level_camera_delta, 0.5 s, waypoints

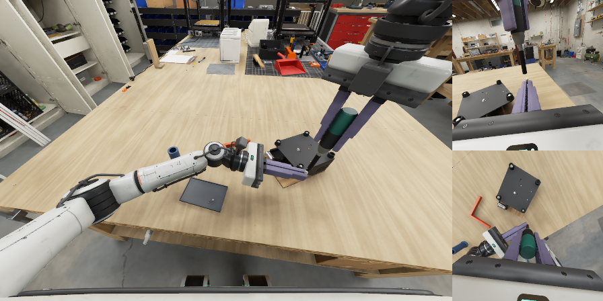R 228 232 240, 0 100 0, 67 0 -74, 30. L 217 372 240, 97 14 -18, -18 0 -98, 3. Base. Head 0 48. Camera 503, 0 74 67, 100 0 0

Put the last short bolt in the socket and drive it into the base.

R497509498500500500470 L500500500500500500497 B500500500
